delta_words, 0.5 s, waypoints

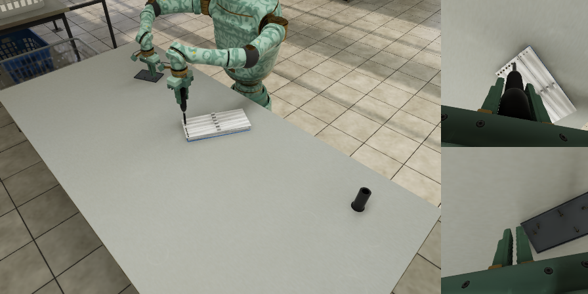R -380 895 1503, 5 100 3, -81 2 59, 8. L -171 777 1098, 0 100 0, 60 0 80, 34. Base. Camera 965, -1 70 72, 100 1 0

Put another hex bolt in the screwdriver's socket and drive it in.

R left 18 down 5 away 35 tipaway 3 cw 42 tipright 4 open 1 L down 2 away 1 tipaway 0 close 10 B500499500
